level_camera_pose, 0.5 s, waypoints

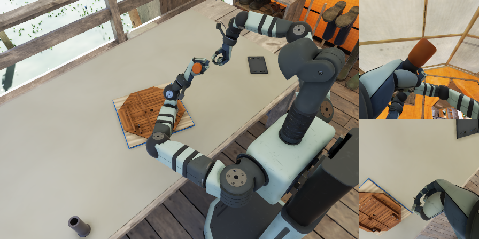R 129 815 976, -79 47 -38, 49 87 7, 0, tips 14 32 91, 16 44 91, 6 37 58, -8 34 52. L 99 651 773, 98 -18 -6, 12 85 -51, 0, tips 29 -53 87, 17 -31 58, 5 -30 58, -8 -28 52. Base. Camera 994, -3 79 62, 100 4 0
R532704494421547462549587507000t500500500i500500500m500500500r500500500 L525663443598482494512585449000t500500500i500500500m500500500r500500500 B500500500

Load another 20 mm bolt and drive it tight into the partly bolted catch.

R522699487412537471542589485000t501502499i500499499r500500499 L525663443598483494512585449001t499498498i501492489m500491490r500490493
